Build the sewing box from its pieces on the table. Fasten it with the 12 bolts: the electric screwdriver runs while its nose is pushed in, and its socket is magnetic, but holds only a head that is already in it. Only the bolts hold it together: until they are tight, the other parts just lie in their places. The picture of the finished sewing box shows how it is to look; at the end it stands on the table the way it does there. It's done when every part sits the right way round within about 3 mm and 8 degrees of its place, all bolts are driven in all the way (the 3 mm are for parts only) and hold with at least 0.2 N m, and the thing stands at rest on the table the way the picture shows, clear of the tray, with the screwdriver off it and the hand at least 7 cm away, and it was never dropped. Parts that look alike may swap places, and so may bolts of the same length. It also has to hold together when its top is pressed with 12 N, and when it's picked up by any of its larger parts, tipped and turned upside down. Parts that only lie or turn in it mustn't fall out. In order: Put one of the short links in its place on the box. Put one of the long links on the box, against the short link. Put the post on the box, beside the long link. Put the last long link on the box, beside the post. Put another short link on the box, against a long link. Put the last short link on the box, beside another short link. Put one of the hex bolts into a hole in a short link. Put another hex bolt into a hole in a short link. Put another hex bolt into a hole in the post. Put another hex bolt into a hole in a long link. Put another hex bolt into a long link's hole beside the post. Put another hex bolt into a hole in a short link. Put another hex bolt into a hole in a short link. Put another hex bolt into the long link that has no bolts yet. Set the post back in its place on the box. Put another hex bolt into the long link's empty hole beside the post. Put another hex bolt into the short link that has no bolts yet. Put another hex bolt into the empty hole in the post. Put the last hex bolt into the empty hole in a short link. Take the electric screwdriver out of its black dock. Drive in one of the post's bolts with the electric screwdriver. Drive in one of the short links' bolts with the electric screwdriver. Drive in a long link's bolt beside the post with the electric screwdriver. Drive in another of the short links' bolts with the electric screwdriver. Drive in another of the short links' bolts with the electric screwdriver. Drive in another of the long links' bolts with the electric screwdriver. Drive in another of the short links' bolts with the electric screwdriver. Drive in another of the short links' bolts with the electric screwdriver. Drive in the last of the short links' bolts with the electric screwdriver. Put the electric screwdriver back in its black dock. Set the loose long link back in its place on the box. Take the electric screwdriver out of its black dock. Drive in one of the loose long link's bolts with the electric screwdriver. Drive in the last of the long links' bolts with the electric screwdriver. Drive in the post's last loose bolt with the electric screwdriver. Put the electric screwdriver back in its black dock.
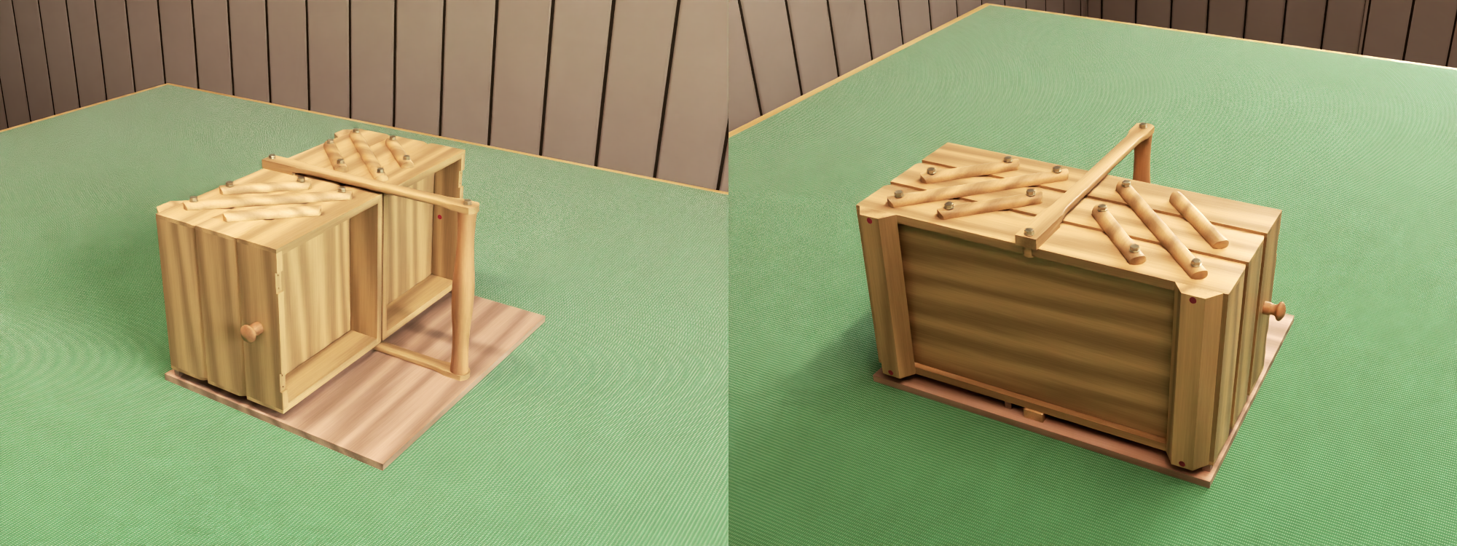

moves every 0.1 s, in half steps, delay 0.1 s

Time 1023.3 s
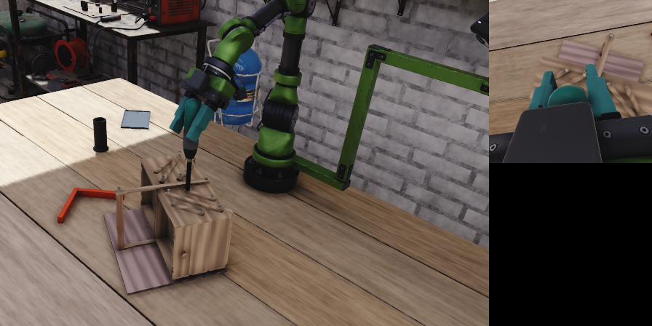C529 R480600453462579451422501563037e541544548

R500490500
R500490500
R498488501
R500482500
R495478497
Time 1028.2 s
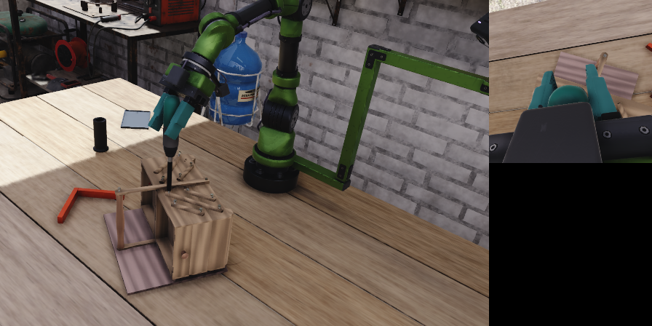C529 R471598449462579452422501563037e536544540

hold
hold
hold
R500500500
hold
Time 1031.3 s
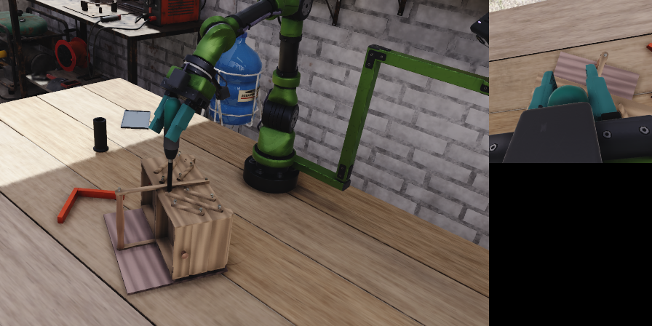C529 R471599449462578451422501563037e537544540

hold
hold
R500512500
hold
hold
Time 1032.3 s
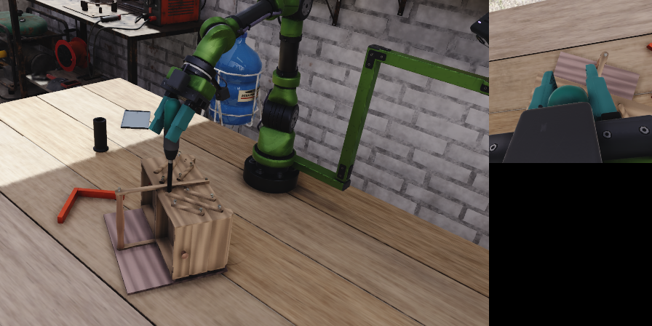C529 R471600449462578451422501563037e537544540

R500512500
hold
hold
hold
hold
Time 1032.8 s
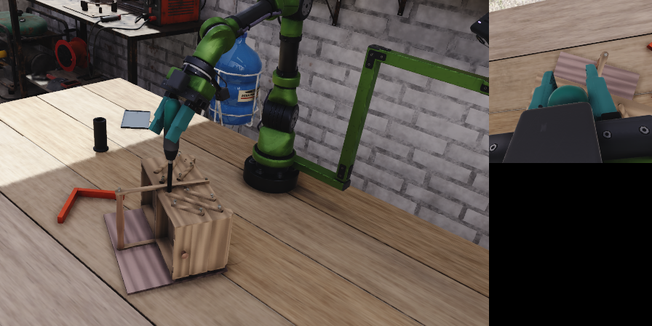C529 R471600449462578451422501563037e537544540

hold
hold
hold
hold
hold
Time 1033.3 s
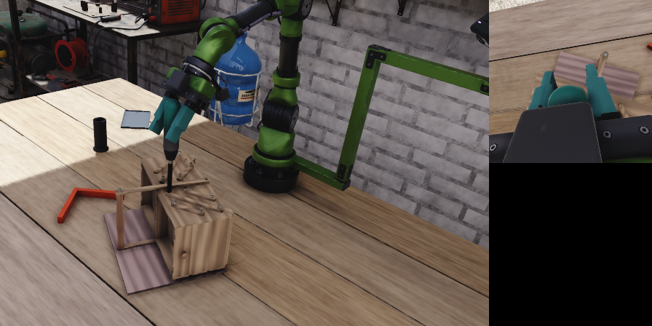C529 R471600449462578451422501563037e537544540

hold
hold
R500512500
hold
hold
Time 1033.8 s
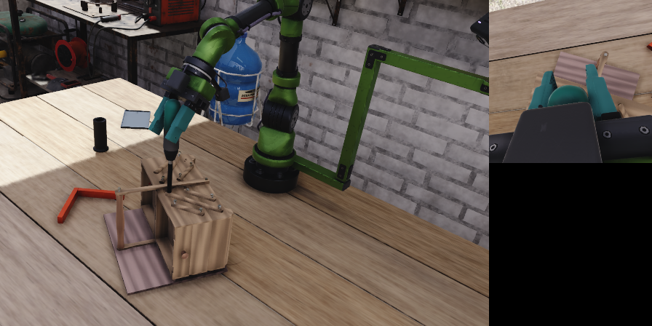C529 R471600449462578451422501563037e537544540

hold
hold
hold
hold
hold
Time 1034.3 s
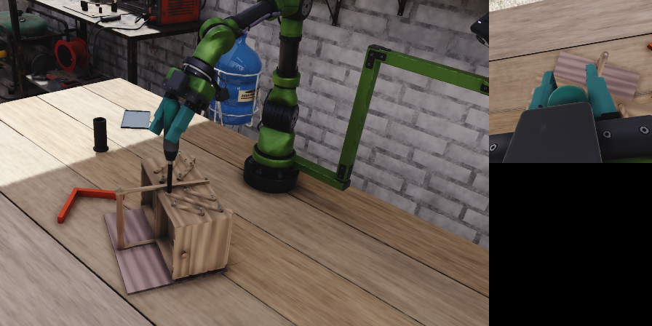C529 R471600449462578451422501563037e537544540

hold
hold
hold
hold
R500510500
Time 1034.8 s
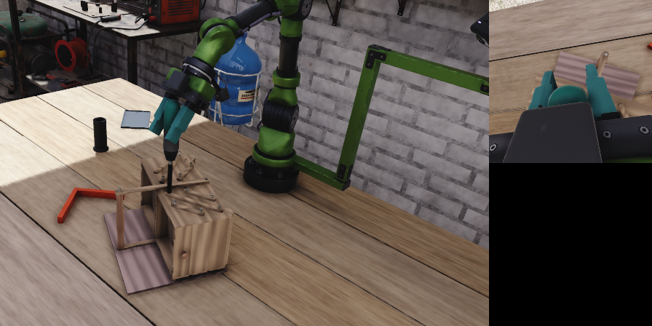C529 R471600449462578451422501562037e537544540

hold
hold
hold
hold
hold
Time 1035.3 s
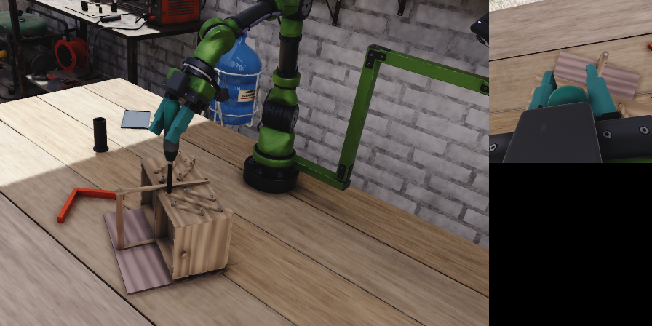C529 R471600449462579451422501563037e537544540

hold
hold
hold
hold
hold
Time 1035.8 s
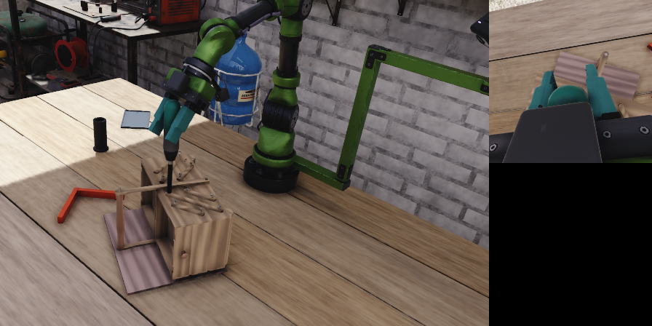C529 R471600449462579451422501563037e537544540

hold
hold
hold
hold
hold
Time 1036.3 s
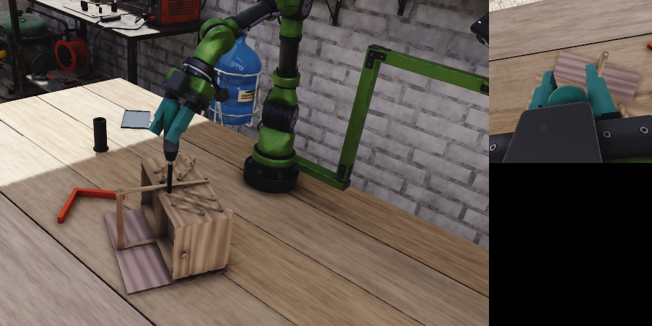C529 R471600449462579451422501563037e537544540

hold
hold
hold
hold
hold
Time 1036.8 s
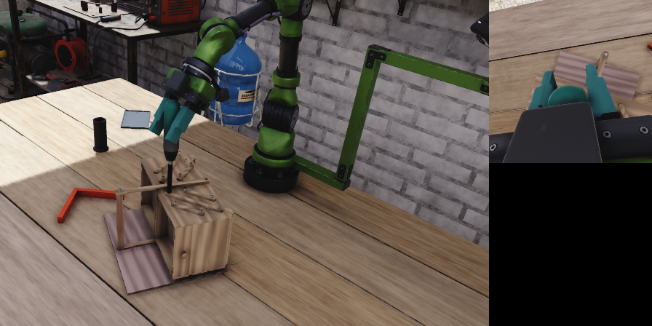C529 R471600449462579451422501563037e537544540

hold
hold
hold
R500506500
R500498500
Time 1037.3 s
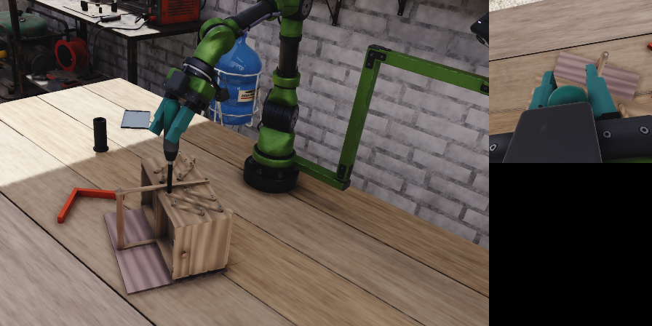C529 R471600449462579451422501563037e537544540

R502492499
R500492500
R500488500
R500482500
R503480497
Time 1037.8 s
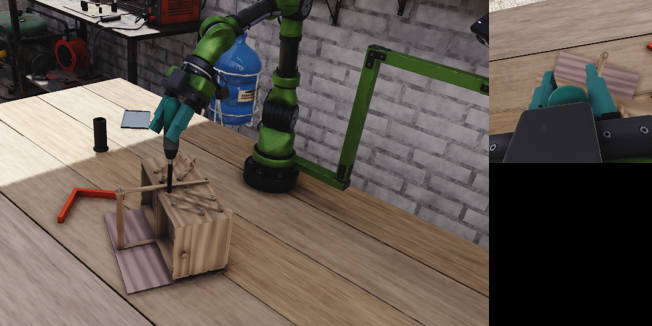C529 R471599449462579451422501563037e537544540

R505478488
R511478474
R517486459
R520498456
R515508468
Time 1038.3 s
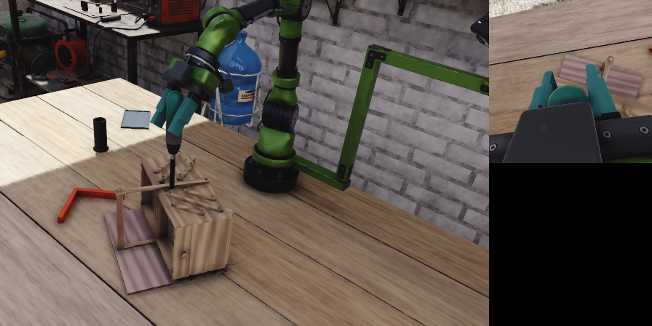C529 R473594444462579451422501563037e536545537

R508510485
R503506495
R502502499
hold
hold
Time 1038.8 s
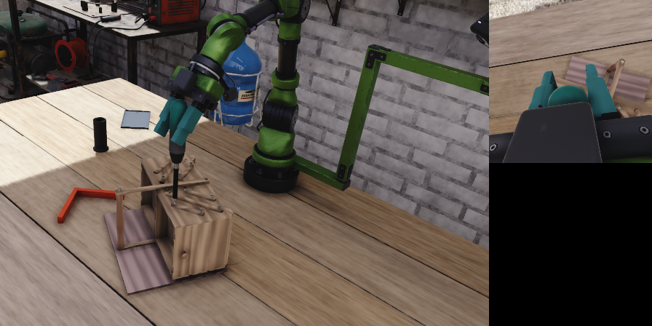C529 R475596439462579451422501563037e535545534

hold
hold
hold
hold
hold
R500498500
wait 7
R500500500
R500504500
R500506500
hold
R502502499
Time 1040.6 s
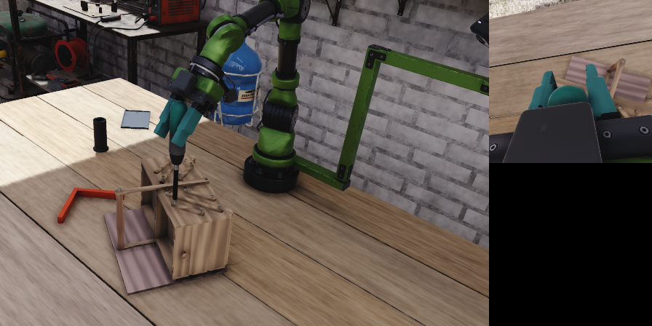C529 R475597439462579451422501563037e535545534

R503502501
hold
R500500500
hold
R500502500
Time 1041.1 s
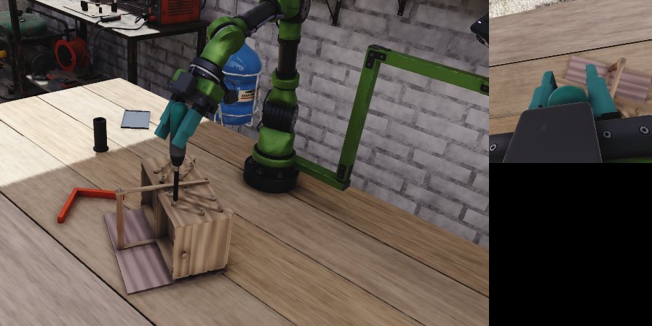C529 R475597439462579451422501563037e535545534

hold
hold
hold
hold
hold
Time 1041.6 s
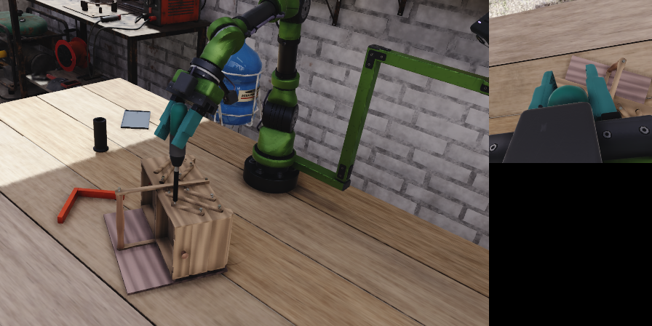C529 R475597439462579451422501563037e535545534

hold
hold
hold
hold
hold
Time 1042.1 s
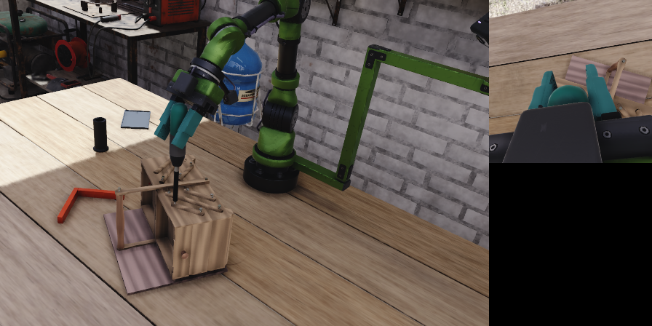C529 R475597439462579451422501563037e535545534

hold
hold
hold
hold
R500504500
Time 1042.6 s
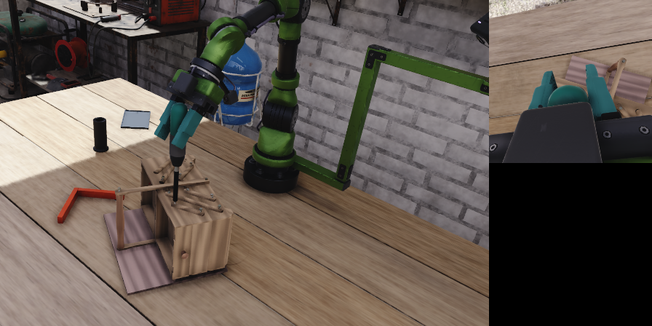C529 R475597439462579451422501563037e535545534

R500506500
hold
R501506502
hold
R500506500
hold
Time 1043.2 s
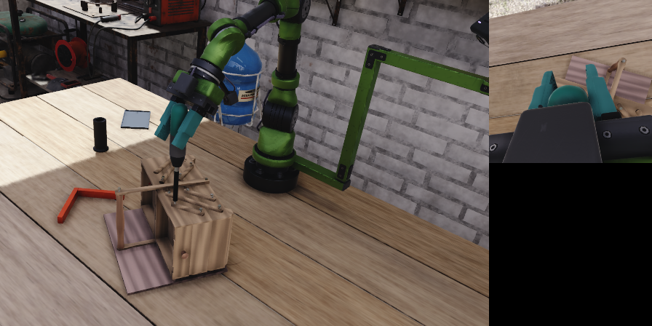C529 R475598439462578451422501563037e535545535

hold
R500506500
hold
R500506500
hold
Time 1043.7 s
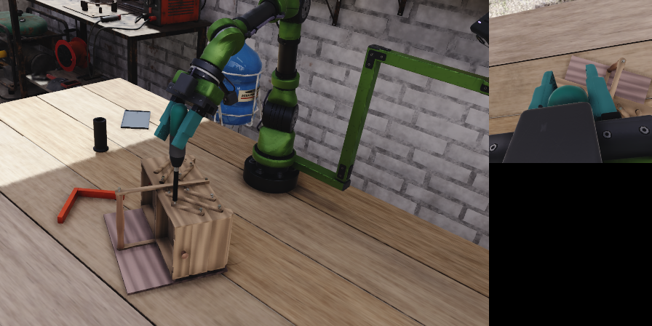C529 R475598439462578451422501563037e535545535

hold
hold
hold
hold
hold
